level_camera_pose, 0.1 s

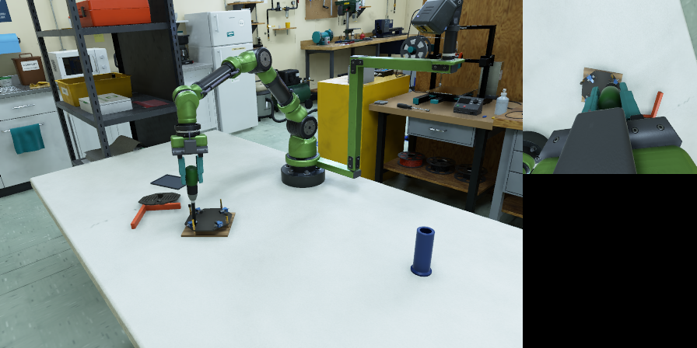R -220 403 963, -3 99 -16, -96 -7 -26, 36. Camera 590, -2 38 92, 100 6 0
R445601491497599484404493474036

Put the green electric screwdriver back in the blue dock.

R445600491498599483404493474000
